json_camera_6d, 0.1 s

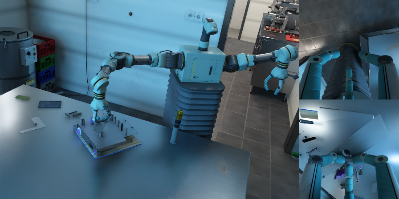R -282 121 1618, -10 88 46, -98 0 -21, 14, tips 0 -19 133, 15 8 132, -8 4 127. L 755 -57 1758, -12 88 46, -1 46 -89, 55, tips 0 36 146, 31 -18 147, -31 -18 147. Base. Camera 1025, 11 -88 -46
{"right": {"position": [-0.282, 0.121, 1.618], "rotation": [0.184, 0.466, -0.865, -0.978, -0.001, -0.209], "gripper": 0.014, "thumb": [0.000, -0.019, 0.133], "index": [0.015, 0.008, 0.132], "middle": [-0.008, 0.004, 0.127]}, "left": {"position": [0.755, -0.057, 1.758], "rotation": [0.993, 0.109, 0.043, -0.013, 0.462, -0.887], "gripper": 0.055, "thumb": [0.000, 0.036, 0.146], "index": [0.031, -0.018, 0.147], "middle": [-0.031, -0.018, 0.147]}, "base": [0.000, 0.000, 0.000]}

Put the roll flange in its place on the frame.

{"right": {"position": [-0.285, 0.124, 1.621], "rotation": [0.134, 0.453, -0.881, -0.989, 0.005, -0.148], "gripper": 0.000, "thumb": [0.000, -0.012, 0.129], "index": [0.009, -0.001, 0.127], "middle": [-0.008, 0.004, 0.127]}, "left": {"position": [0.755, -0.058, 1.758], "rotation": [0.993, 0.110, 0.043, -0.012, 0.461, -0.887], "gripper": 0.056, "thumb": [0.000, 0.036, 0.146], "index": [0.031, -0.018, 0.146], "middle": [-0.031, -0.018, 0.147]}, "base": [0.000, 0.000, 0.000]}
